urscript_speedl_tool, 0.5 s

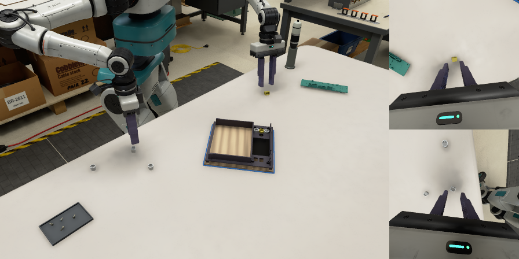R -205 658 831, 0 100 0, -33 0 95, 41. L 283 673 1188, 5 99 -16, -93 -1 -37, 36. Base. Camera 718, -1 61 79, 100 1 0

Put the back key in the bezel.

speedl(in_tool([0.030, -0.008, 0.021, 0.01, 0.01, 0.55]), a=5) # right
rq_move(183) # right
speedl(in_tool([0.000, 0.000, 0.000, 0.00, 0.00, 0.00]), a=5) # left
rq_move(182) # left
set_base([0.000, 0.000, 0.000])
